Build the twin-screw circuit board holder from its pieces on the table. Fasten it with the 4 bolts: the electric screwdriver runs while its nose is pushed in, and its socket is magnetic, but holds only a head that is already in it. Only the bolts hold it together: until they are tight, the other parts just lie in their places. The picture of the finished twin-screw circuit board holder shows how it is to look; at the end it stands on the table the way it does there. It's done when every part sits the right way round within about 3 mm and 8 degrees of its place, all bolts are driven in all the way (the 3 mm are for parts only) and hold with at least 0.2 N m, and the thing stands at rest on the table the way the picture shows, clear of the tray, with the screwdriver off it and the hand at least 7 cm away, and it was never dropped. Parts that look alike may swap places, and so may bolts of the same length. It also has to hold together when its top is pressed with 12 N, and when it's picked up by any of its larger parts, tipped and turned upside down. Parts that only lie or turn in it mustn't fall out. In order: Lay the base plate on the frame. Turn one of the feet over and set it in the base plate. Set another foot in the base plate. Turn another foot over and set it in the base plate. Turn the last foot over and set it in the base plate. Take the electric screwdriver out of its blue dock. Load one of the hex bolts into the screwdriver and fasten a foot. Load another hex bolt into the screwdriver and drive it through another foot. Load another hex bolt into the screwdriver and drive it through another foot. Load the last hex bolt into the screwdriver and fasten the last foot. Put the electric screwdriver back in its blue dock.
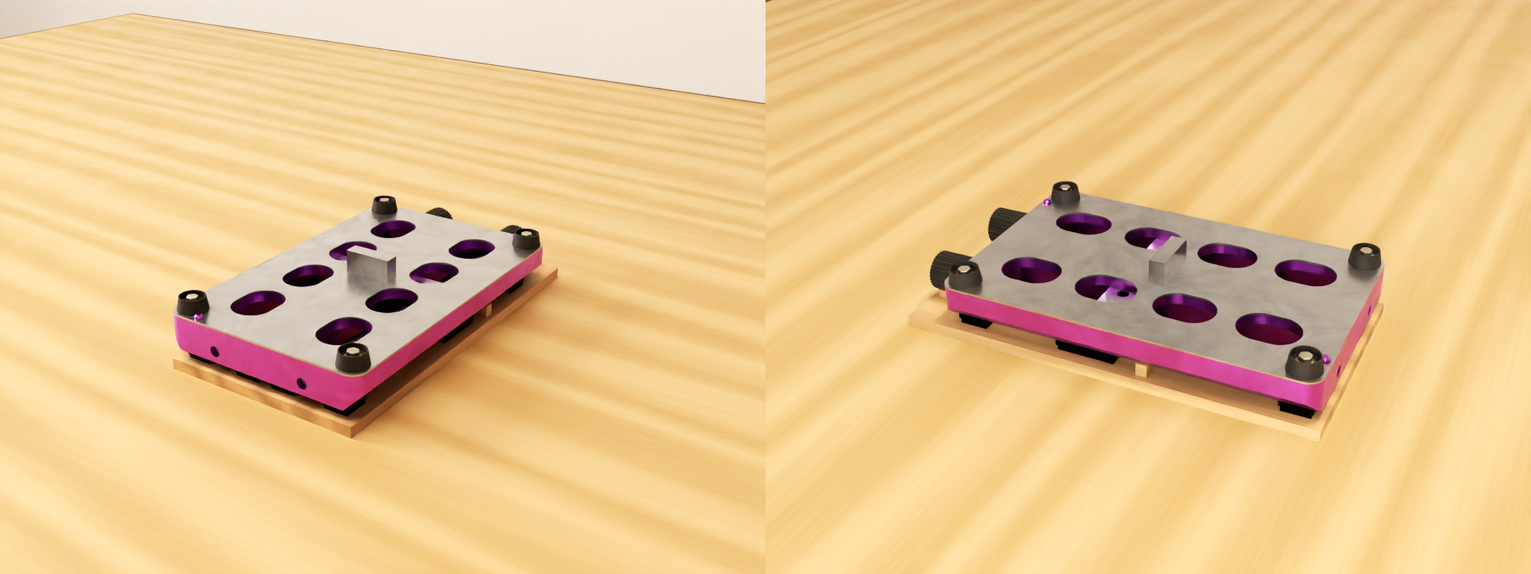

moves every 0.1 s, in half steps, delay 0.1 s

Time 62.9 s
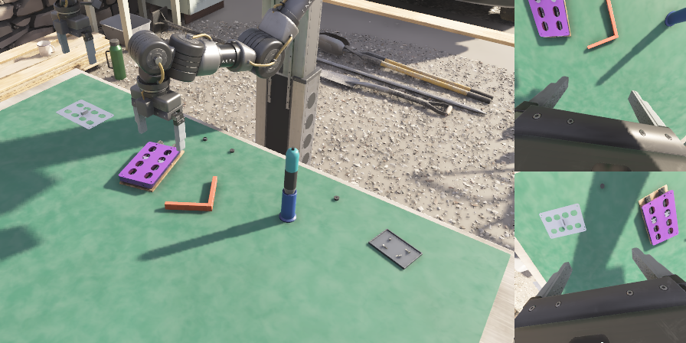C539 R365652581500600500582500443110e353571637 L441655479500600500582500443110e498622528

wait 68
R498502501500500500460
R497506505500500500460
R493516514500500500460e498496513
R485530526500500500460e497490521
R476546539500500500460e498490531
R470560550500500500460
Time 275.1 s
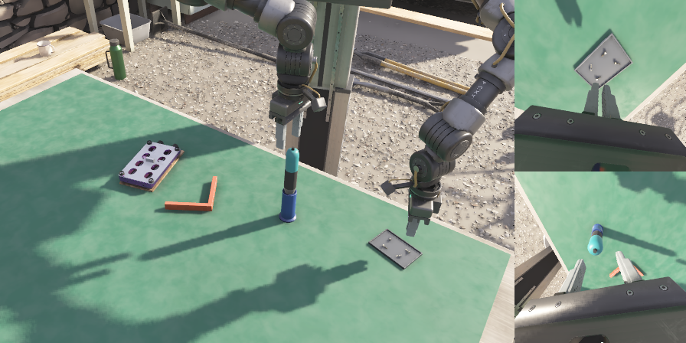C539 R517661489499600500439499420056e464567503 L594708458500600500525500597008e629591477

hold
hold
hold
hold
hold
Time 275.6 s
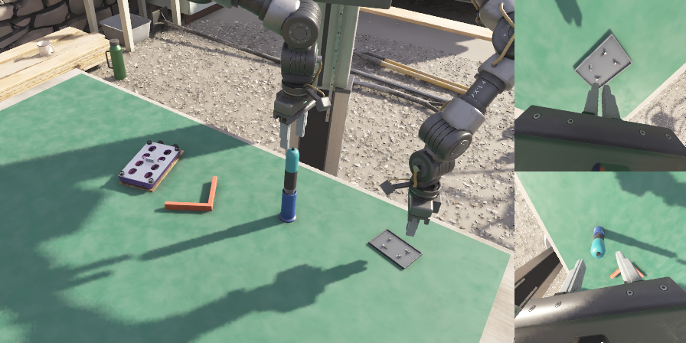C539 R519661488500600500439500420056e466566502 L593708458500600500525500597008e629591477

hold
hold
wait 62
R501504502 L494500500500506500500
R503510500 L490502501500516500500
R503524503 L477508501500534500500
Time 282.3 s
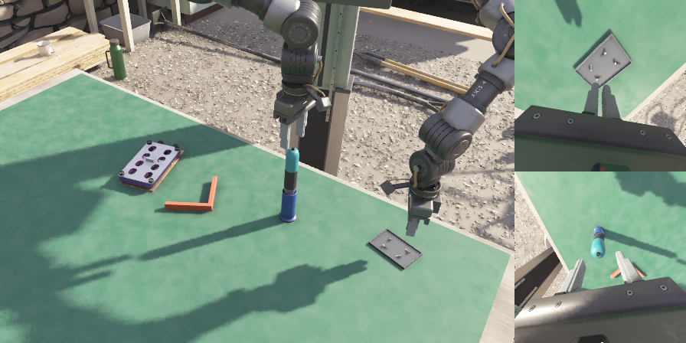C539 R519661488500600500439500420056e466566502 L593708458500600500526500596008e629591477

R503536503 L466514501500552500500
R502554506 L457518500500566500500
R503566503 L459520501499568498500
R501572502 L467516502500554500500
R500568500 L480512501500536500500
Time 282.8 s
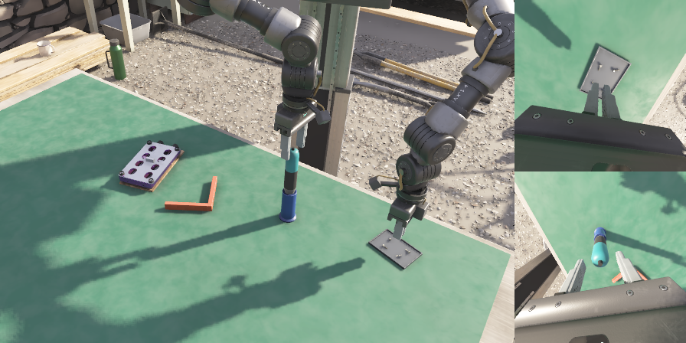C539 R520671489499600500440500420056e468574503 L586711459500600500564500577008e619592475

R500558500 L492506499500518500500
R500546500
R500528500
R500516500500500500460 L500500500500500500500
R500506500500500500460
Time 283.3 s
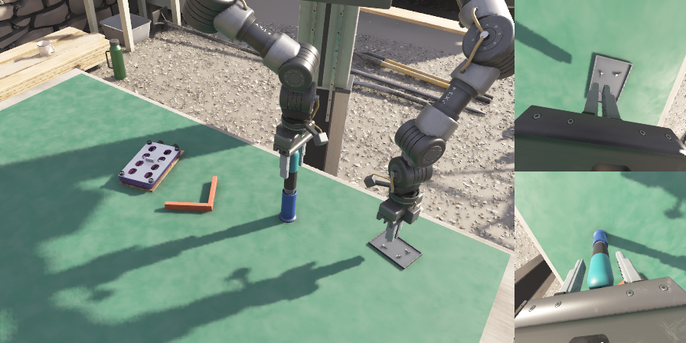C539 R520684489499600500440500420056e471583505 L583713459500600500576500565008e615593475

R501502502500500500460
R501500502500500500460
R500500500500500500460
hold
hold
